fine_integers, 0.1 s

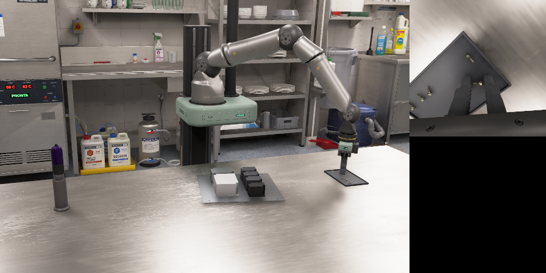R 496 399 15, 0 0 -100, -76 65 0, 18. Base. Camera 1755 -597 595, -91 31 -29, 32 95 2
49645,39861,1503,13183,-28515,4,1783,0,0,0

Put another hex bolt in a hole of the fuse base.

49568,39812,2119,13282,-28420,14,2781,-1,-8,0
